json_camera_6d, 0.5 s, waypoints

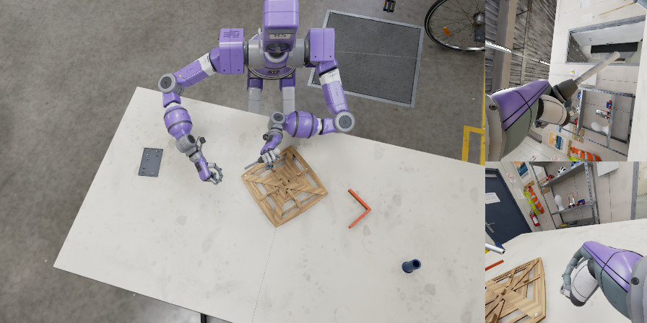R -90 69 1707, 80 30 52, -7 91 -41, 0, tips 18 41 105, 19 53 107, 7 45 62, -10 43 56. L 130 33 1536, 33 93 -13, 65 -13 75, 0, tips 35 -63 103, 20 -37 69, 6 -35 68, -9 -33 63. Base. Camera 1689, -3 -40 -92
{"right": {"position": [-0.090, 0.069, 1.707], "rotation": [0.597, -0.291, -0.747, -0.071, 0.909, -0.411], "gripper": 0.000, "thumb": [0.018, 0.041, 0.105], "index": [0.019, 0.053, 0.107], "middle": [0.007, 0.045, 0.062], "ring": [-0.010, 0.043, 0.056]}, "left": {"position": [0.130, 0.033, 1.536], "rotation": [-0.680, 0.334, 0.653, 0.653, -0.129, 0.746], "gripper": 0.000, "thumb": [0.035, -0.063, 0.103], "index": [0.020, -0.037, 0.069], "middle": [0.006, -0.035, 0.068], "ring": [-0.009, -0.033, 0.063]}, "base": [0.000, 0.000, 0.000]}

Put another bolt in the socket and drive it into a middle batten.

{"right": {"position": [-0.054, 0.073, 1.691], "rotation": [0.538, -0.422, -0.730, 0.162, 0.901, -0.402], "gripper": 0.000, "thumb": [0.018, 0.044, 0.104], "index": [0.020, 0.050, 0.105], "middle": [0.007, 0.045, 0.062], "ring": [-0.010, 0.042, 0.057]}, "left": {"position": [0.131, 0.032, 1.536], "rotation": [-0.682, 0.331, 0.652, 0.651, -0.131, 0.748], "gripper": 0.000, "thumb": [0.034, -0.064, 0.102], "index": [0.021, -0.046, 0.056], "middle": [0.005, -0.044, 0.060], "ring": [-0.010, -0.041, 0.054]}, "base": [0.000, 0.000, 0.000]}
